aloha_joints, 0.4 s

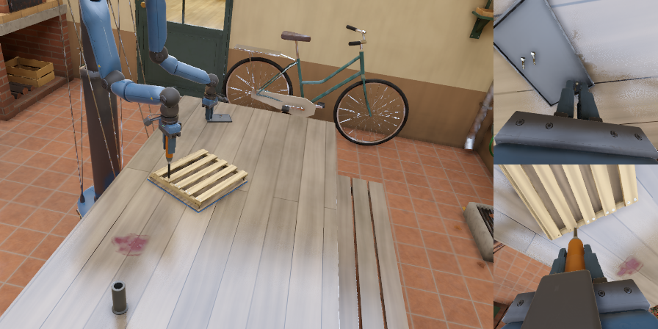R joints 10 10 94 0 -103 -72, 488 -289 212, 0 0 -100, 88 -48 0, 30. L joints 40 -6 76 0 -71 136, 298 404 19, -1 0 -100, -6 -100 0, 12. Torso joints 845. Base. Camera 1273 -1474 1065, -30 79 -54, 90 42 12
[0.706, -0.097, 1.326, -0.005, -1.232, 2.381, 0.13, 0.176, 0.168, 1.638, -0.003, -1.806, -1.251, 0.32, 0.845, 0.000, 0.000, 0.000]

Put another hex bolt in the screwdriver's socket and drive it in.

[0.709, -0.101, 1.327, -0.003, -1.226, 2.378, 0.08, 0.177, 0.165, 1.637, -0.003, -1.802, -1.252, 0.01, 0.845, 0.000, 0.000, 0.000]
